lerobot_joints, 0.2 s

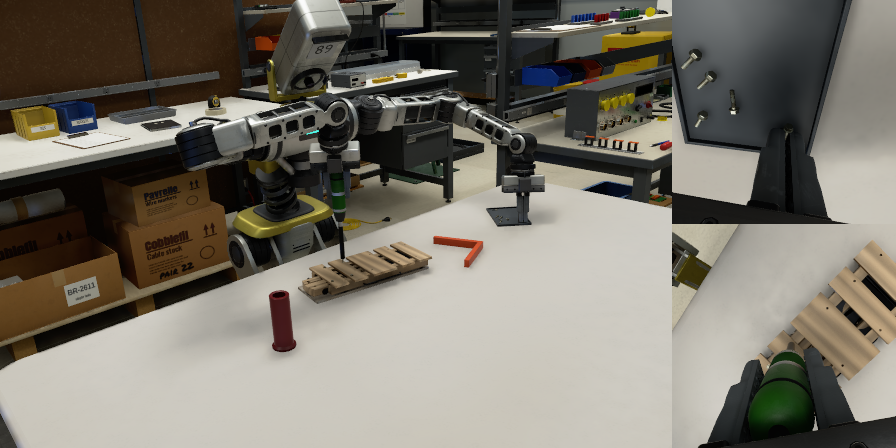R joints 105 43 -86 121 -61 88 -58, 306 -98 973, -19 17 -97, 67 74 0, 31. L joints 62 84 -78 88 98 -64 -45, 411 479 777, 17 -17 -97, 72 70 0, 2. Torso joints 324. Base. Camera 1396 -961 1398, -74 58 -34, 63 77 -7
{"right_j1.pos": 104.7, "right_j2.pos": 43.3, "right_j3.pos": -86.2, "right_j4.pos": 121.1, "right_j5.pos": -60.9, "right_j6.pos": 88.4, "right_j7.pos": -58.1, "right_grip.pos": 28, "left_j1.pos": 62.3, "left_j2.pos": 83.6, "left_j3.pos": -78.0, "left_j4.pos": 87.9, "left_j5.pos": 97.7, "left_j6.pos": -64.2, "left_j7.pos": -45.5, "left_grip.pos": 2, "t1.pos": 324.5, "forward.pos": 0.0, "left.pos": 0.0, "turn_left.pos": 0.0}

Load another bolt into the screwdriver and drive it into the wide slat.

{"right_j1.pos": 104.8, "right_j2.pos": 43.3, "right_j3.pos": -86.1, "right_j4.pos": 121.1, "right_j5.pos": -60.8, "right_j6.pos": 88.5, "right_j7.pos": -58.1, "right_grip.pos": 19, "left_j1.pos": 62.3, "left_j2.pos": 83.5, "left_j3.pos": -78.1, "left_j4.pos": 87.8, "left_j5.pos": 97.8, "left_j6.pos": -64.1, "left_j7.pos": -45.6, "left_grip.pos": 0, "t1.pos": 324.5, "forward.pos": 0.1, "left.pos": 0.0, "turn_left.pos": 0.0}
